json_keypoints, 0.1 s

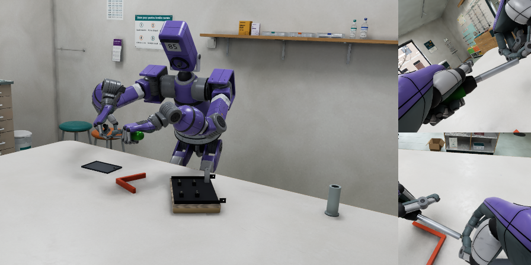R 660 -89 922, -3 49 -87, 86 -42 -27, 0, tips 16 41 105, 19 53 107, 6 45 63, -10 43 56. L 742 11 910, 27 -30 -92, -67 63 -40, 0, tips 66 -95 79, 21 -31 72, 5 -28 60, -11 -25 54. Base. Camera 2004 725 1324, -92 -31 -23, -33 94 4
{"right": {"points": [663.4, -147.8, 1026.2, 651.1, -84.3, 924.6, 668.4, -92.8, 919.1], "thumb": [16.1, 40.7, 105.4], "index": [19.2, 52.9, 107.4], "middle": [6.4, 45.3, 62.9], "ring": [-10.0, 43.2, 55.7]}, "left": {"points": [709.2, 46.5, 1019.8, 735.3, 17.3, 905.9, 748.6, 4.8, 913.9], "thumb": [65.6, -95.2, 78.9], "index": [21.0, -30.8, 72.4], "middle": [4.9, -27.7, 60.4], "ring": [-10.5, -25.3, 54.0]}, "base": [0.0, 0.0, 0.000]}

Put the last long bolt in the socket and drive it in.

{"right": {"points": [665.5, -139.6, 1028.0, 653.2, -75.9, 926.6, 670.6, -84.3, 921.2], "thumb": [19.4, 52.9, 97.8], "index": [22.0, 39.8, 97.4], "middle": [6.4, 44.6, 63.6], "ring": [-10.0, 43.2, 55.6]}, "left": {"points": [707.1, 42.1, 1020.1, 733.4, 13.7, 906.1, 746.7, 1.1, 914.1], "thumb": [64.7, -95.5, 79.8], "index": [21.7, -31.1, 66.1], "middle": [5.1, -31.6, 58.7], "ring": [-11.4, -28.9, 50.5]}}
